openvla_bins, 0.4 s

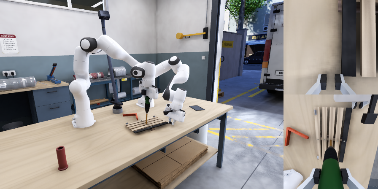R 47 38 1248, -4 95 32, 55 29 -78, 37. L 235 224 1303, -31 95 1, -54 -19 82, 15. Camera 1316, -3 -97 -23

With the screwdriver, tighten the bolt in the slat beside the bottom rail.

151 144 94 175 121 156 0 128 128 128 128 128 128 48
